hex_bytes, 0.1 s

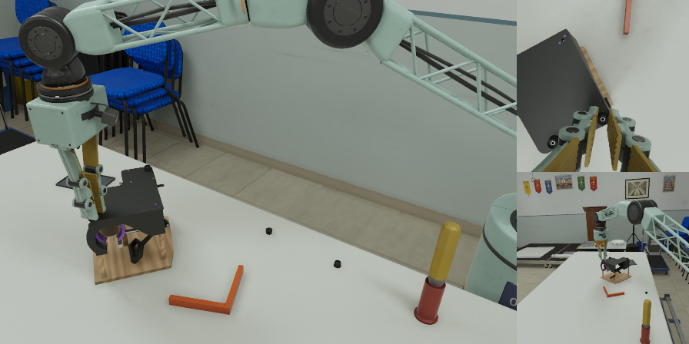R -331 503 735, 0 100 2, -25 2 -97, 15. Base. Camera 1461, 1 49 87, 100 -2 0

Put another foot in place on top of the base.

80280280F81C7F67C5F2E800800800
